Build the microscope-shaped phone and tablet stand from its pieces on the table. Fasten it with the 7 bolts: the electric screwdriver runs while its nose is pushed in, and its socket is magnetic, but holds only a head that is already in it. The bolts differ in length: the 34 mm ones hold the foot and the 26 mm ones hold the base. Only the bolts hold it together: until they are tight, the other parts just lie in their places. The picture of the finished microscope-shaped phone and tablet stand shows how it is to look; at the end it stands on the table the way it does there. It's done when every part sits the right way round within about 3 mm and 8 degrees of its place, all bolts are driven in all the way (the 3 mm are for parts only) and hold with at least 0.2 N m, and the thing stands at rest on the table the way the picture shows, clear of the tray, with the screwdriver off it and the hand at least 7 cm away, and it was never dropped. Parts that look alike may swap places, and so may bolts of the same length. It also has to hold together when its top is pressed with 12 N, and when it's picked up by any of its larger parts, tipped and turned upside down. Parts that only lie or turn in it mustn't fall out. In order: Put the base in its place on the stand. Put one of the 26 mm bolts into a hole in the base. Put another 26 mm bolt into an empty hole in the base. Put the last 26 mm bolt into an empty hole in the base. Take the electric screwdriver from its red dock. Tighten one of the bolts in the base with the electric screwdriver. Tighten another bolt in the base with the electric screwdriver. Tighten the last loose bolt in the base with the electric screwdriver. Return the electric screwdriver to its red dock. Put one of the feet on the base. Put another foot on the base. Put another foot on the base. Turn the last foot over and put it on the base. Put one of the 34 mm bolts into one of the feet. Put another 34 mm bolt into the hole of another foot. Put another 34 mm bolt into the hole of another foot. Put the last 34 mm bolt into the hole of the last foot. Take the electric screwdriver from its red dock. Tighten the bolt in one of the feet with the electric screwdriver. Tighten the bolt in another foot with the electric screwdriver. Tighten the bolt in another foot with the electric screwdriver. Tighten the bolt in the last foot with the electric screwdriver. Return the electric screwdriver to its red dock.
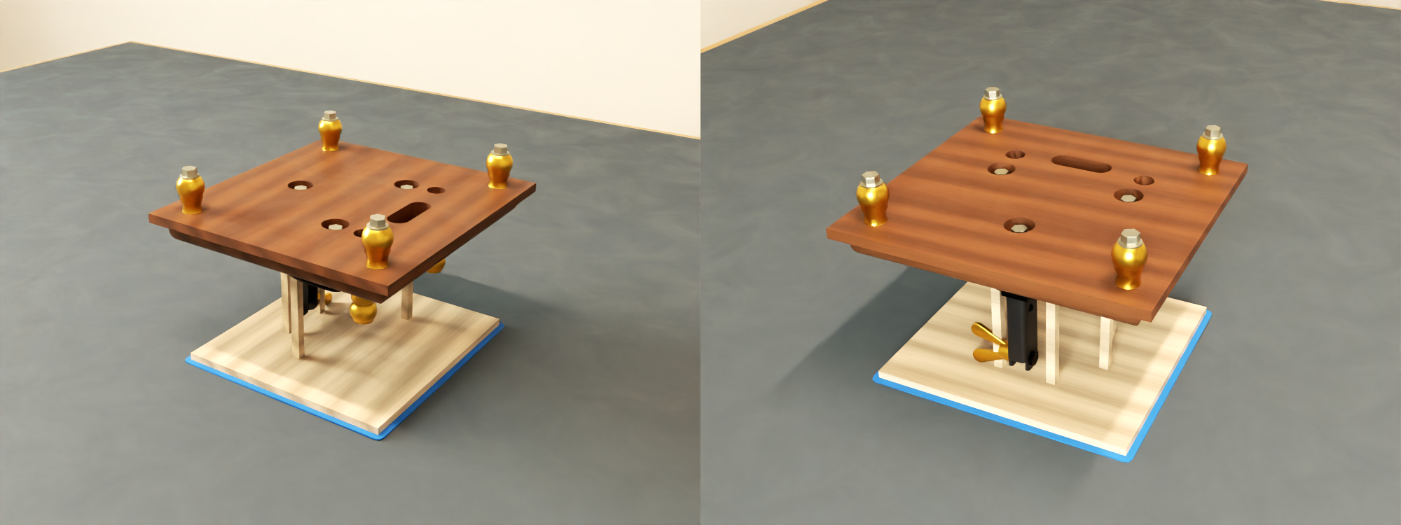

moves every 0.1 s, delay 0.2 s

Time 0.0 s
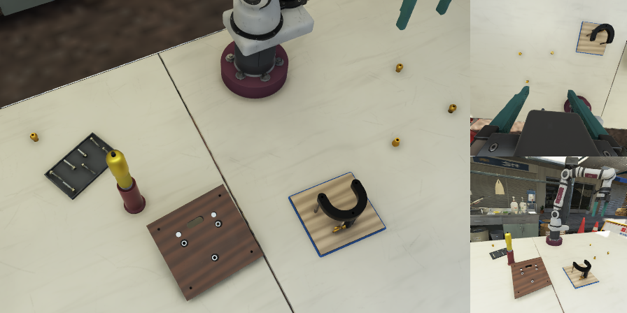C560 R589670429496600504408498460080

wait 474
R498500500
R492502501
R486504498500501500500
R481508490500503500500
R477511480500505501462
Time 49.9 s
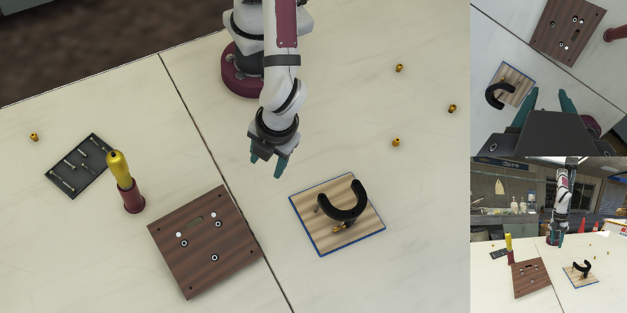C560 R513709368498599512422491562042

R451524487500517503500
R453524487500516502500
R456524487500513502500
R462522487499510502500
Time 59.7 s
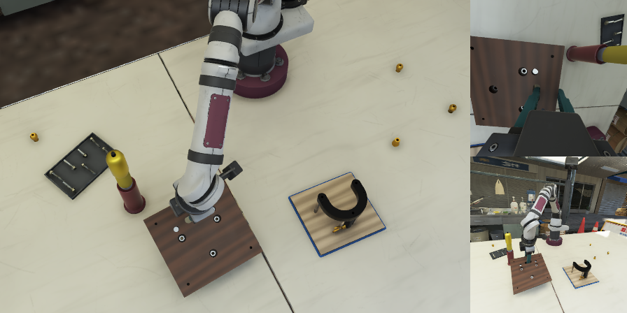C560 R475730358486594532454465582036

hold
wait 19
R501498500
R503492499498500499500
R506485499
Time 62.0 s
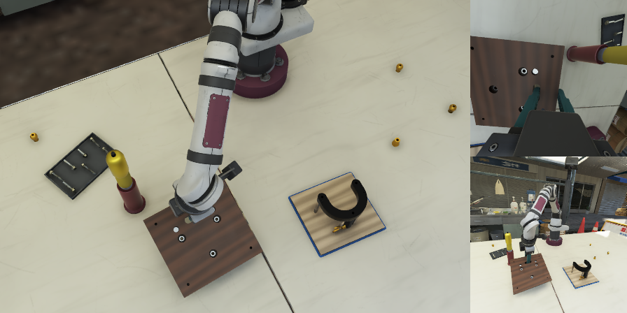C560 R475730358487594532454466582036

R515479499498501499500
R525475500497502498500
R536475501495502497500
R543477503494502497500
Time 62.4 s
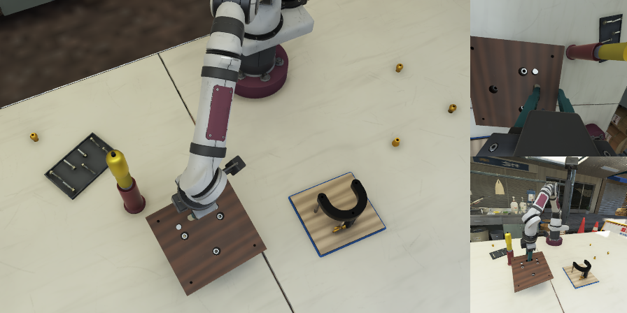C560 R478725358487594530454467583036

R546481505495503497500
R547485506495503496500
R547486508494503496500
R547486511494503496500
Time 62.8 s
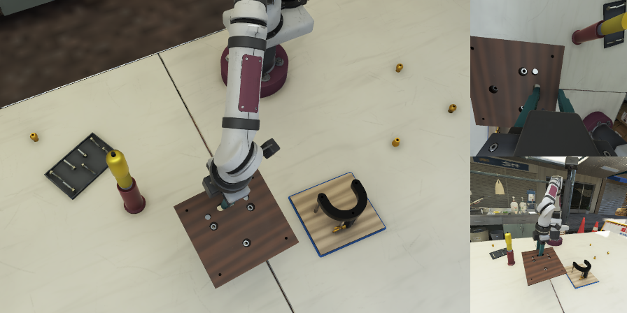C560 R494716359490597524456474586036

R546486514494502495500
R544488516494502495500
R544491517494503496500
R546494518495503496500
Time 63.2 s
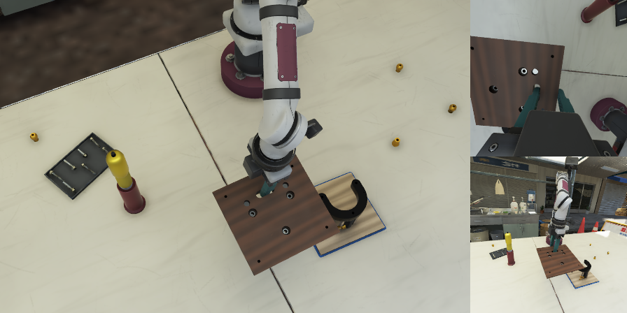C560 R513711363495598517458483589036

R545497521495503496500
R543500525494502496500
R540505527495502496500
R538511525495502496500
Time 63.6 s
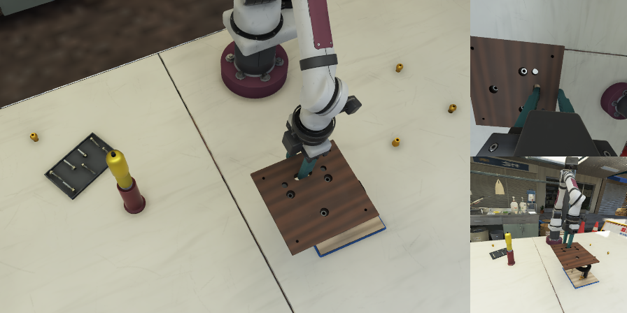C560 R531709371500600509461491592036

R528519517
R517524507
R508523500
R504518496
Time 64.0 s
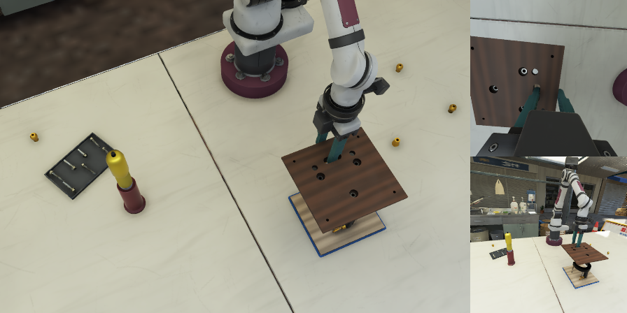C560 R545713380503600503463498593036

R502512496
R501509497
hold
hold
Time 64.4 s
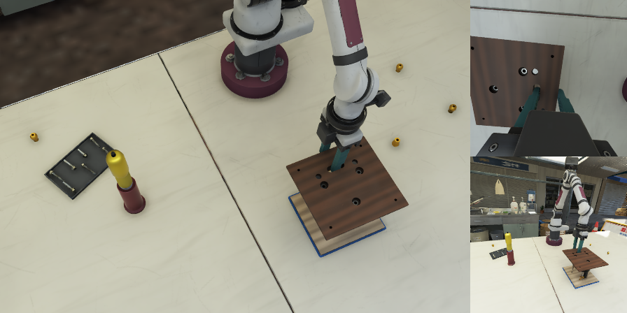C560 R548722380503600504463498593036

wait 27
R500499499
R500501498
R501503498
R501504498498500499500
